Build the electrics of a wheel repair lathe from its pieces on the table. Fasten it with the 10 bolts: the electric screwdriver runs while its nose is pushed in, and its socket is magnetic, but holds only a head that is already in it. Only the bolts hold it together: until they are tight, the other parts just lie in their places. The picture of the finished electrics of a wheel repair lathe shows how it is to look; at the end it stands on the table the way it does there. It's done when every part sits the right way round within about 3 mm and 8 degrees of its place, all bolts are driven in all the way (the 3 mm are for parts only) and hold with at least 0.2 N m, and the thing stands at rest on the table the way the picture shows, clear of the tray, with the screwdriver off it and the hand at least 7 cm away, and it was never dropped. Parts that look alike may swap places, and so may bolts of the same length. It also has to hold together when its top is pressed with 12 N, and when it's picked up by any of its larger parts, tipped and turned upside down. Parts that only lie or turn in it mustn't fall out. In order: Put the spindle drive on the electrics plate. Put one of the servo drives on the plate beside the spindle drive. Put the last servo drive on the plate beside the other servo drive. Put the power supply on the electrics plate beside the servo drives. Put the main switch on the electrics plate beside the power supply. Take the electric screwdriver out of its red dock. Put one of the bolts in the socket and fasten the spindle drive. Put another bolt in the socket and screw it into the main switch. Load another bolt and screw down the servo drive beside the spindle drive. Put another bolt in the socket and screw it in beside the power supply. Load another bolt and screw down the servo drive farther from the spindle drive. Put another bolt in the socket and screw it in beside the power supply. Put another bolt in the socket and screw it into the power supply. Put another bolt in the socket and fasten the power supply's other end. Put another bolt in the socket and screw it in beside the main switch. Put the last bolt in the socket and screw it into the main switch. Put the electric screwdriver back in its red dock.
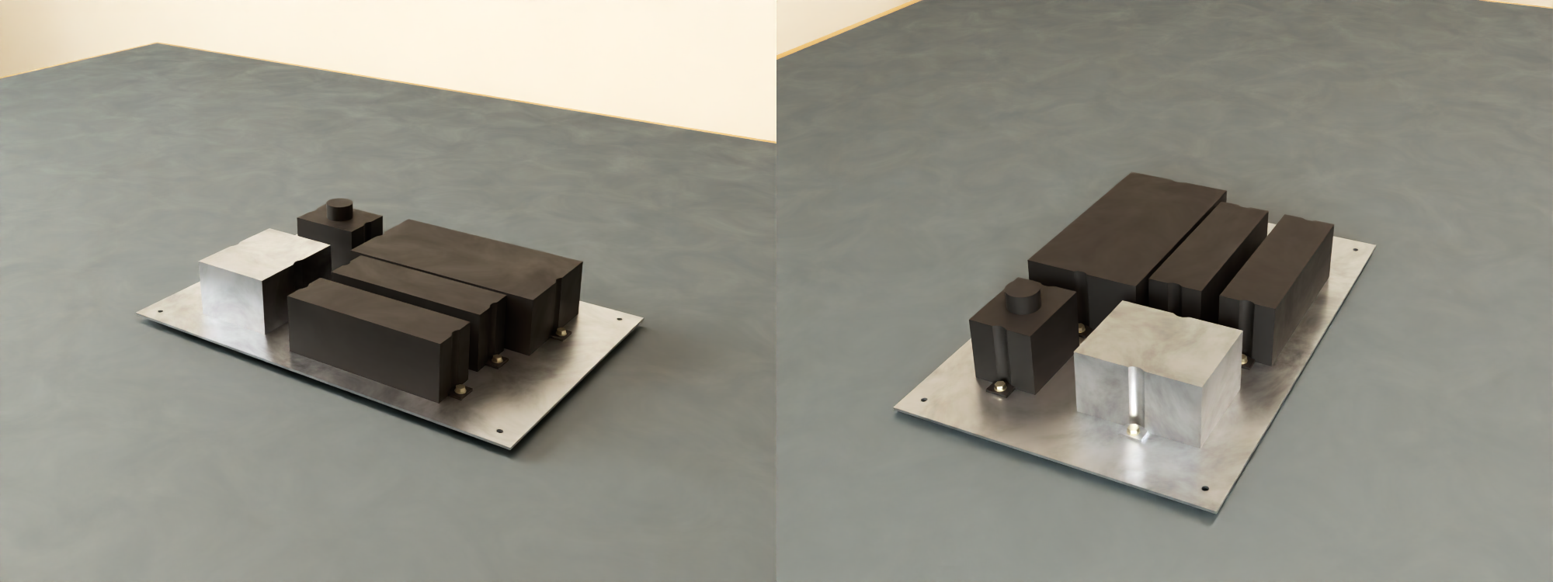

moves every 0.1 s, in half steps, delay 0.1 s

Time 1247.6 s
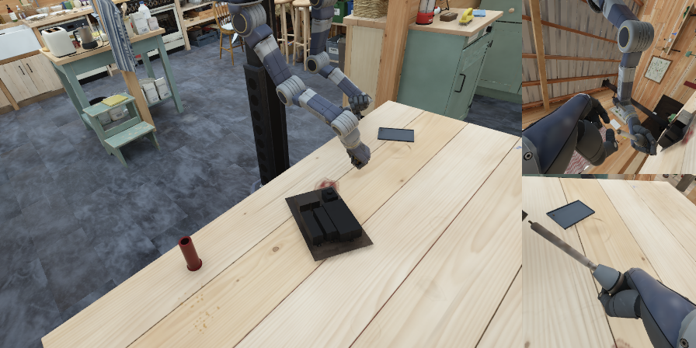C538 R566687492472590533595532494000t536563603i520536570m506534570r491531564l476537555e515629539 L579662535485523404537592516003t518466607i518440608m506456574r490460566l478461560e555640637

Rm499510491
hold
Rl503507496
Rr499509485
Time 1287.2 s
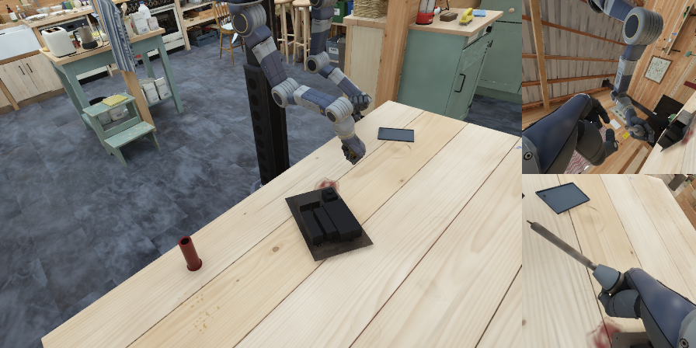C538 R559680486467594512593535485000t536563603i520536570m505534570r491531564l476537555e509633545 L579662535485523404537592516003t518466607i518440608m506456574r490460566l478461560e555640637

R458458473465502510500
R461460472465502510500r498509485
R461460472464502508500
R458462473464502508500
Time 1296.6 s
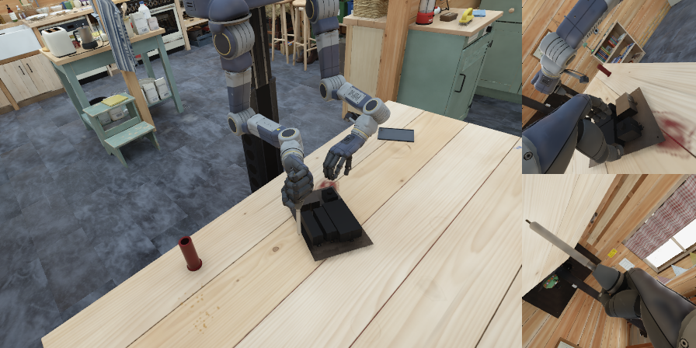C538 R499632389438500421579500438000t536563603i520536570m505534570r491531564l476537555e467640510 L545672457487596477591521537061t515491625i521415626m504415625r488415622l472412609e560635547

L476506482523514484500
L481504485519510489500
L485504490514508493500
L490504493509506494500
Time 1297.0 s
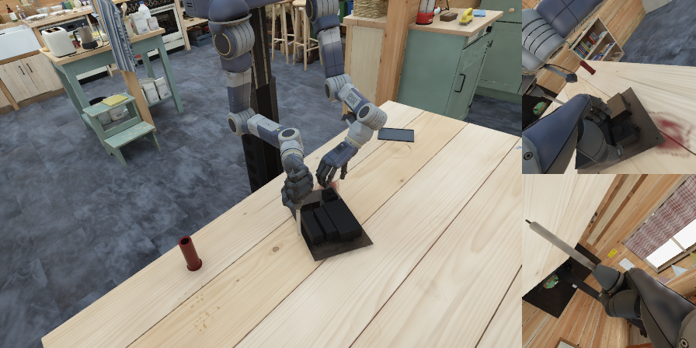C538 R499632389438500421579500438000t536563603i520536570m505534570r491531564l476537555e467640510 L540673454497600495595505530061t515491625i521415626m504415625r488415622l472412609e561629535

L492502497505504496500
L496498499504502498500
L497498501
L499500502501502498500
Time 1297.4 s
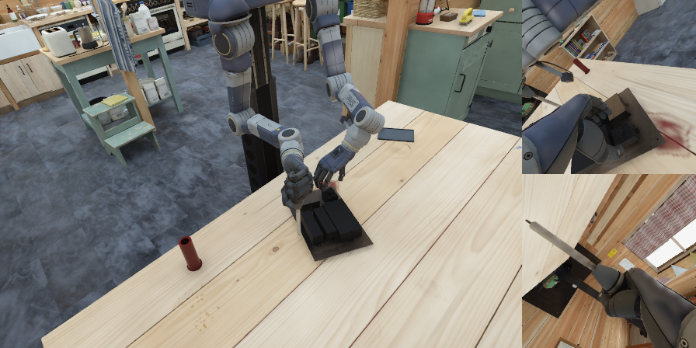C538 R499632389438500421579500438000t536563603i520536570m505534570r491531564l476537555e467640510 L539674453499600499596501528061t515491625i521415626m504415625r488415622l472412609e561627533

hold
Ri500509487
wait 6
Rr498509485
hold
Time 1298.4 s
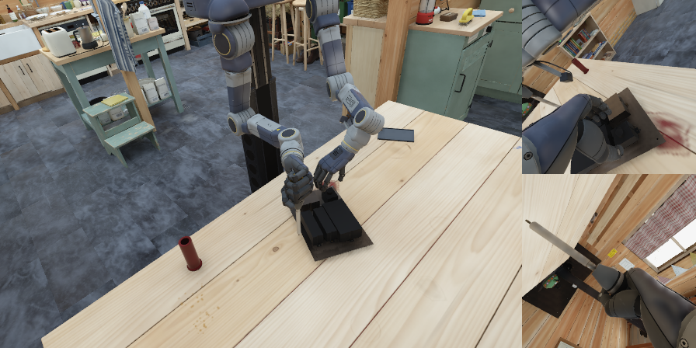C538 R499632389438500421579500438000t536563603i519536570m505534570r491531564l476537555e467640510 L539674452500600500596500527061t515491625i521415626m504415625r488415622l472412609e561627532

hold
hold
hold
hold
hold
hold
Ri501508487
hold
hold
hold
hold
hold
hold
Rl503505497
Rm499510491
Rr499509486
hold
hold
hold
Rl503506497
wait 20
Ri501509488
hold
hold
hold
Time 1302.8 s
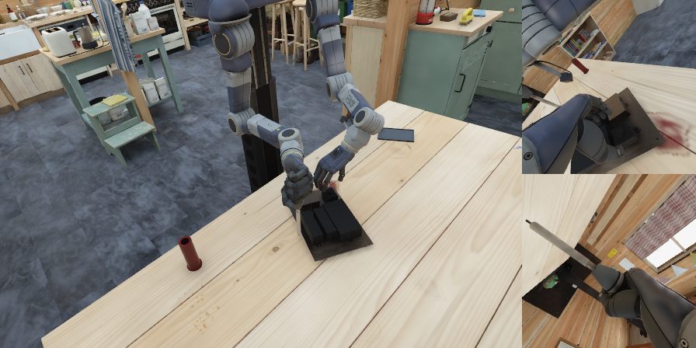C538 R499632389438500421579500438000t536563603i520536570m506534570r491531564l476537555e467640510 L539674452500600500596500527061t515491625i521415626m504415625r488415622l472412609e561627532

hold
hold
hold
hold
hold
hold
hold
hold
hold
hold
hold
hold
hold
hold
Rl503506498
hold
hold
Rm500510491
hold
Ri500508487r498509485l503506497
hold
Rm499510491
hold
hold
hold
hold
hold
hold
hold
hold
hold
Rr499509485
Ri501509487
hold
hold
hold
hold
hold
hold
hold
hold
hold
Rm499510491
Rl503506497
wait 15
Rr498509486
hold
hold
hold
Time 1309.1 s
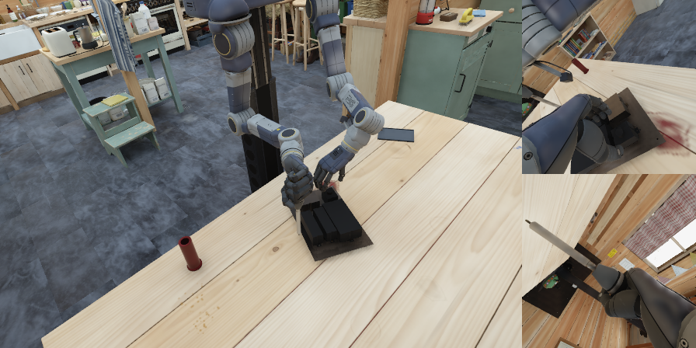C538 R499632389438500421579500438000t536563603i520536570m505534570r491531564l476537554e467640510 L539674452500600500596500527061t515491625i521415626m504415625r488415622l472412609e561627532

hold
hold
hold
Rr499509486
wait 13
Ri501509488
hold
L501510503
L501536503
L502552504
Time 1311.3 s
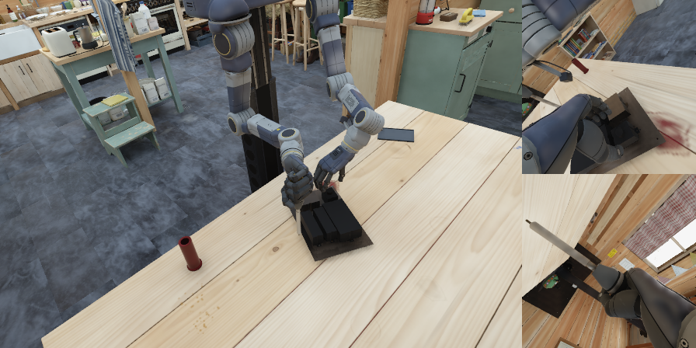C538 R499632389438500421579500438000t536563603i520536570m505534570r491531564l476537555e467640510 L539676452500600500596500527061t515491625i521415626m504415625r488415622l472412609e561627532

L501550506
L501540506
L499532504
L501522503
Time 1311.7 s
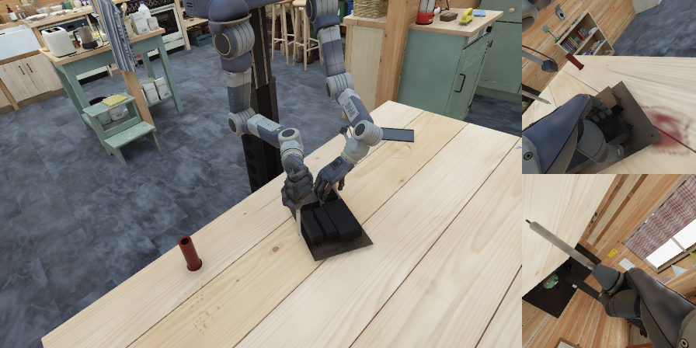C538 R499632389438500421579500438000t536563603i520536570m505534570r491531564l476537555e467640510 L539687453500600500596500527060t515491625i521415626m504417625r488415622l472412609e560627532

L499514504
Lt500493500i500507500m499506501r500507500l501507500
L497512505501500498500t500488500i500511500m499511501r500512500l501511500
Lt500488500i500511500m499511501r500512500l500510500
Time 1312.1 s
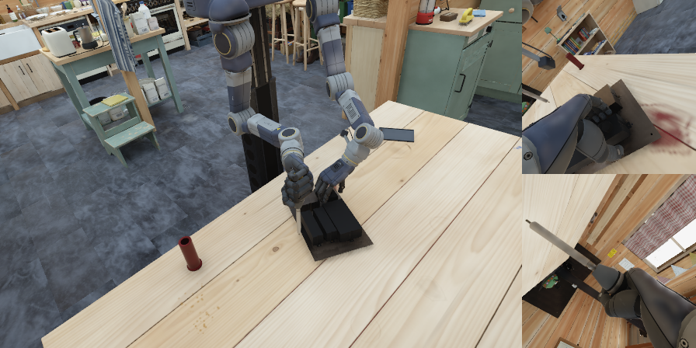C538 R499632390438500421579500438000t536563603i520536570m505534570r491531564l476537555e467640510 L539687452498600498596502527053t515488625i521419626m504420625r488419622l473417610e560627532

L501512506t500489500i500513500m500512500r500512500l500510500
Lt500490500i500506500m500499500r500505500l500510500
Lt500500499i500502499m500501499r500506500l499511500
Lt500488497i499506498m500505498r500502499l500499500
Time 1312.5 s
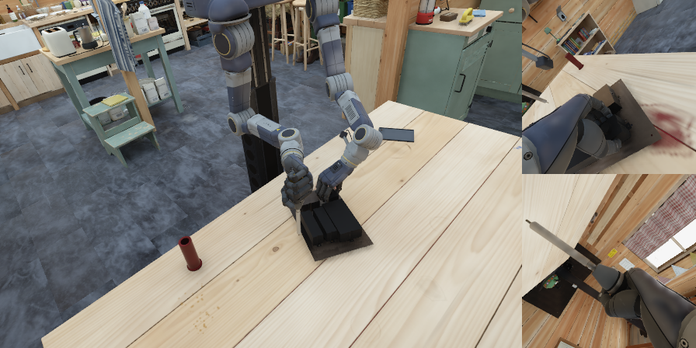C538 R499632389438500421579500438000t536563603i520536570m505534570r491531564l476537554e467640510 L539688452499600498596502527036t516480625i521429626m504429626r487430622l473428610e560627532

Ri501508487 Lt501475492i499514496m500509497r500504499l500500499
Lt502464487i499518495m501510497r500505499l500500499
Lt502466488l501500500
Li500520494m501511497r501505499
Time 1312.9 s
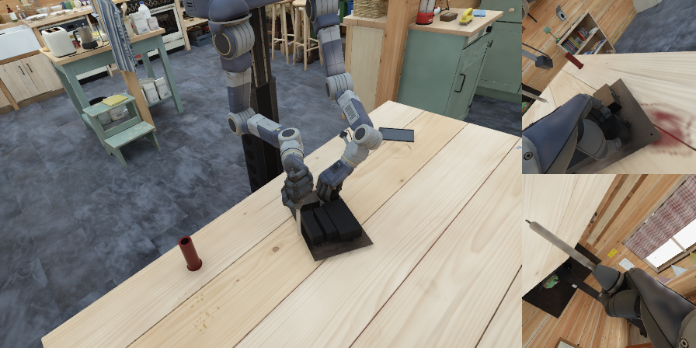C538 R499632389438500421579500438000t536563603i520536570m505534570r491531564l476537554e467640510 L539689452499600498596501527033t516478624i521429625m504430625r487431622l473429609e560627532

Rr498509485 Lr501506498
Lt501467488
hold
Lt500467488r500505499
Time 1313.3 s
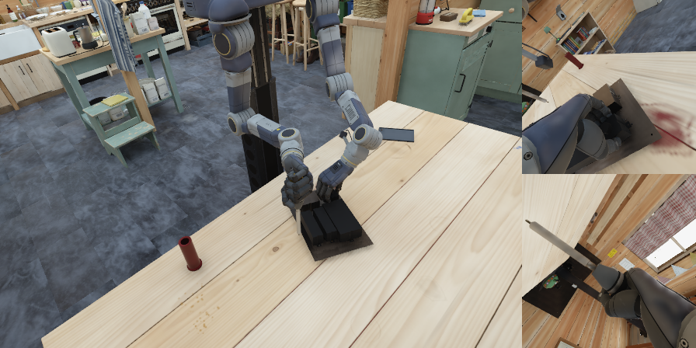C538 R499632389438500421579500438000t536563603i520536570m505534570r491531564l476537554e467640510 L539689452499600498596501527033t517478624i521430625m504431625r488432622l473429609e560627532

hold
hold
hold
Lr501506498
hold
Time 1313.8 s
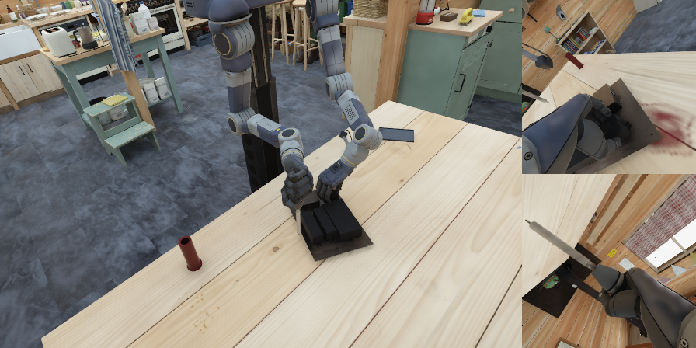C538 R499632389438500421579500438000t536563603i520536570m505534570r491531564l476537554e467640510 L539689452499600498596501527033t517478624i521430625m504431625r487432622l473429609e560627532

Ri500509487
Rr499509485 Lt500467488r500505498
hold
hold
Lt499467488m500511496r501504499
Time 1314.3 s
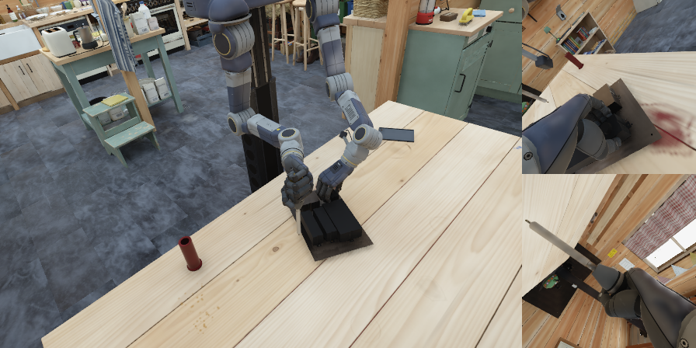C538 R499632389438500421579500438000t536563603i519536570m505534570r491531564l476537554e467640510 L539689452499600498596501527033t517478624i521430625m504431625r487432621l473429609e560627532

Ll501499500
hold
Li499519495
hold
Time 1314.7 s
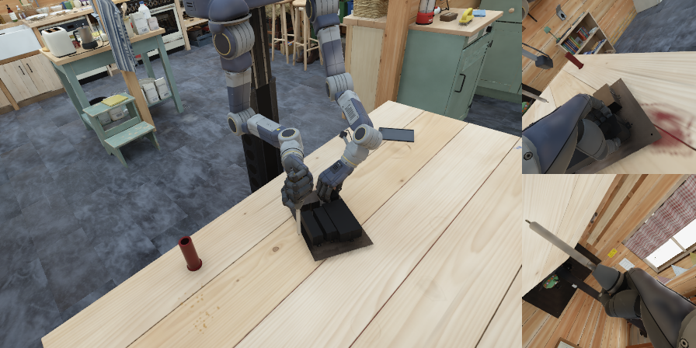C538 R499632389438500421579500438000t536563603i519536570m505534570r491531564l476537554e467640510 L539689452499600498596501527033t515478624i522430625m504431625r488431622l473429609e560627532

hold
hold
Ll502499500
hold
hold
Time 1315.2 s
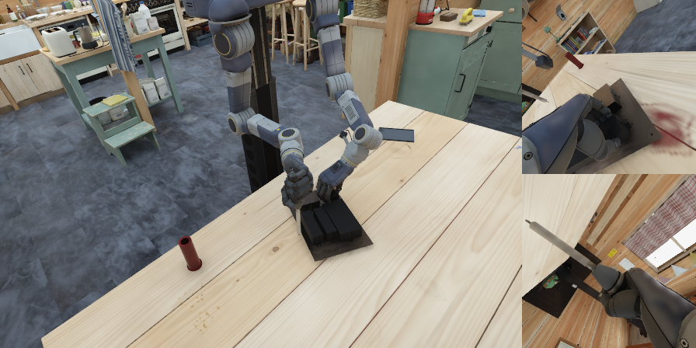C538 R499632389438500421579500438000t536563603i519536570m505534570r491531564l476537554e467640510 L539689452499600498596501527033t515478624i521430626m504431625r488431622l473429609e560627532

Ri501509487
Rr499509486 Lt501467488l501498500
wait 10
Lr500505499
Lt502467489
Rr498509486 Ll500499500
hold
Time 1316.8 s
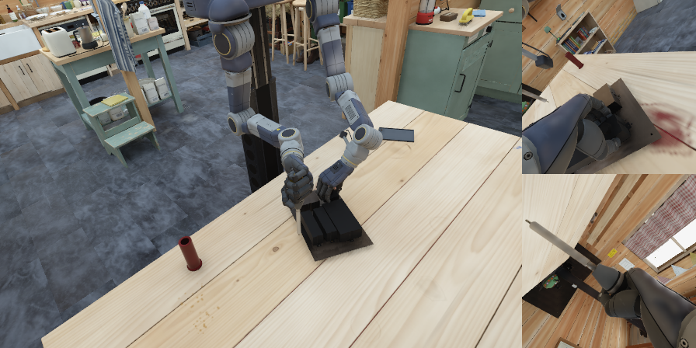C538 R499632389438500421579500438000t536563603i520536570m505534570r491531564l476537554e467640510 L539689452499600498596501527033t516478624i521430626m504431625r488431622l474428609e560627532

hold
hold
hold
hold
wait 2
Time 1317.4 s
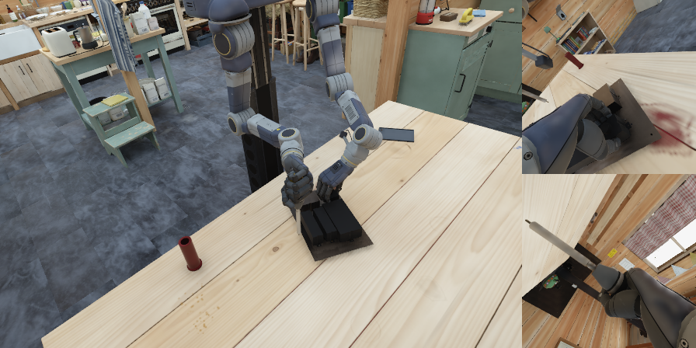C538 R499632389438500421579500438000t536563603i520536570m505534570r491531564l476537554e467640510 L539689452499600498596501527033t516478624i521430626m504431625r488431622l473428609e560627532

hold
hold
hold
Lt501467489
Ll501500500
hold
hold
Ll501499500
Rr499509485
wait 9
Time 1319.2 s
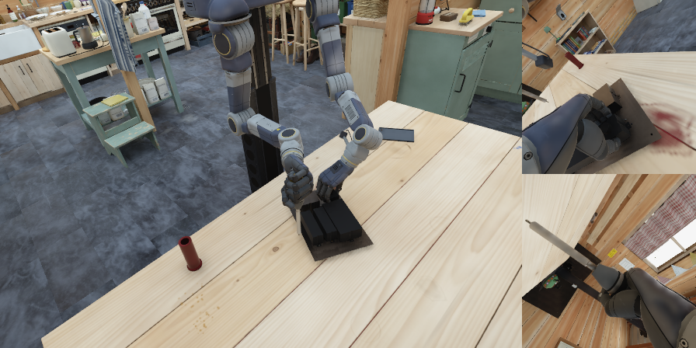C538 R499632389438500421579500438000t536563603i520536570m505534570r491531564l476537554e467640510 L539689452499600498596501527033t516478624i521430626m504431625r488431622l474428609e560627532

L500498507
L500494507
L500492507502504501500
L499492509499508502500l499501500
L499496509499510502500
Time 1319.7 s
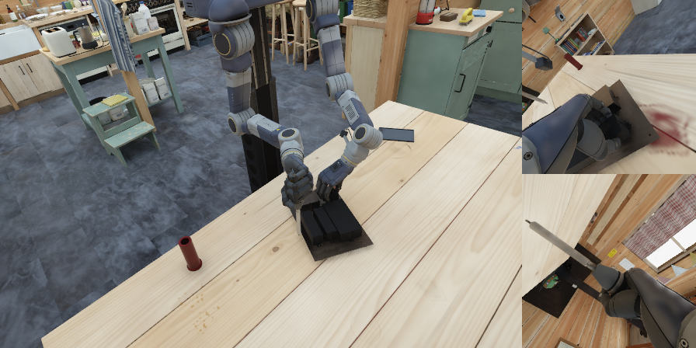C538 R499632389438500421579500438000t536563603i520536570m505534570r491531564l476537554e467640510 L539688454499600499597502524033t516478624i521430626m504431625r488431622l474428609e560627532

L498498511501510503500
L499498509501506503500l499501500
Ll500502500
hold
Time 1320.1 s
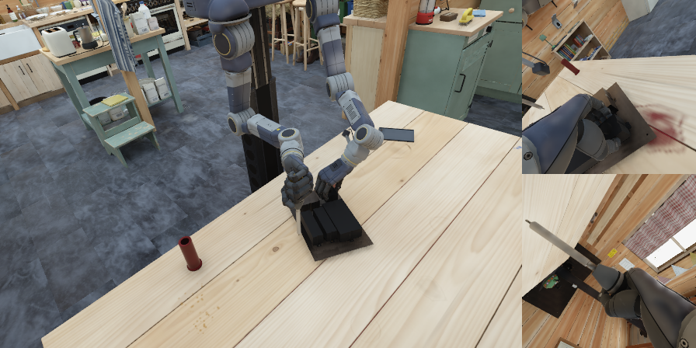C538 R499632389438500421579500438000t536563603i520536570m505534570r491531564l476537554e467640510 L539688455497600499598503520033t516478624i521430626m504431625r488431622l473430609e561627532

hold
Ll500501500
Ll500501500
hold
Ll500501500
Ll500501500
Rr498509486 Lt500467489
Ll500501500
Ll500501500
Lt501467489
Ll500501500
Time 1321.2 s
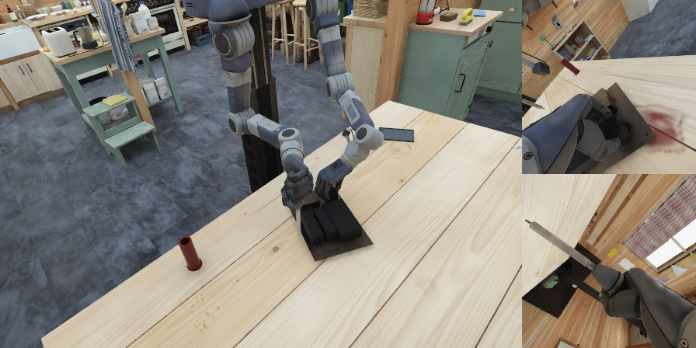C538 R499632389438500421579500438000t536563603i520536570m505534570r491531564l476537554e467640510 L539688455497600499598503520033t515478624i521430626m504431625r488431622l472433609e561627532

Lr500505498l500501500
hold
Ll500501500
Ll500501500
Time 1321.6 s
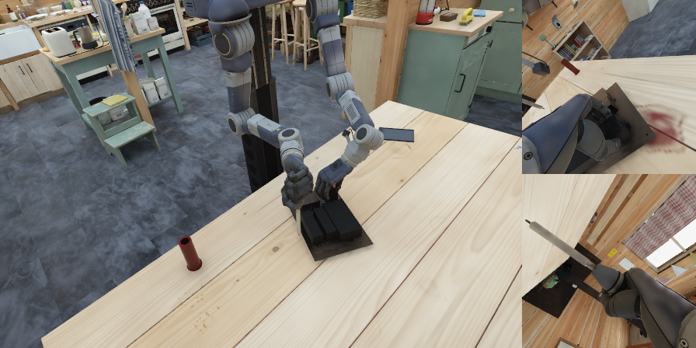C538 R499632389438500421579500438000t536563603i520536570m505534570r491531564l476537554e467640510 L539688455497600499598503520033t515478624i521430626m504431625r487431621l472434609e561627532

Rr499509486 Lr501504499
Ll500501500
Ll500501500
Lm500512495
Ll500501500
hold
Lm501511496
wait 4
Ri502508488
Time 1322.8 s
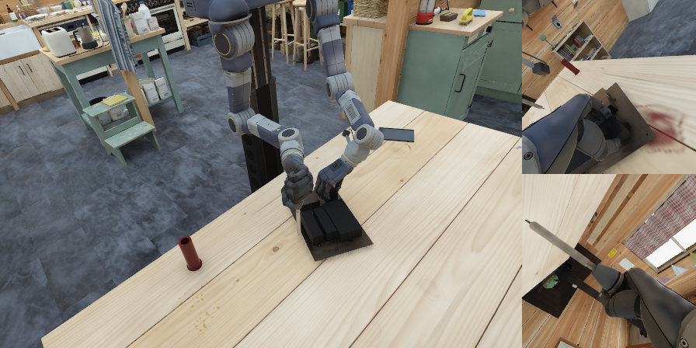C538 R499632389438500421579500438000t536563603i520536570m505534570r491531564l476537554e467640510 L539688455497600499598503520033t515478624i521430626m504431625r488431621l472436609e561627532

hold
hold
hold
hold
Ri501509487
hold
hold
Lr500504499
Ri500509488
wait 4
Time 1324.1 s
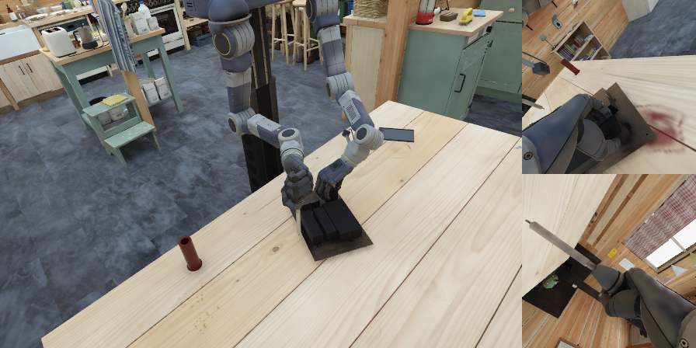C538 R499632389438500421579500438000t536563603i520536570m505534570r491531564l476537554e467640510 L539688455497600499598503520033t515478624i521430626m504431625r488431621l472436609e561627532

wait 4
Rl502506497
hold
hold
Ri501508487
hold
hold
hold
Rl503506497
Rr498509485
hold
